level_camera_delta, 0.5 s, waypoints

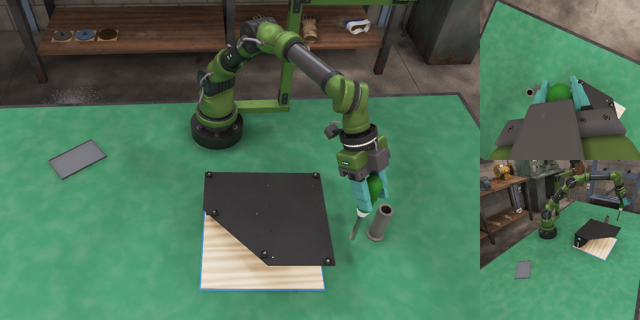R 283 690 531, 33 87 -38, -76 1 -65, 40. Camera 1005, 2 74 67, 100 -3 0

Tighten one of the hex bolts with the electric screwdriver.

R445503452499527500490
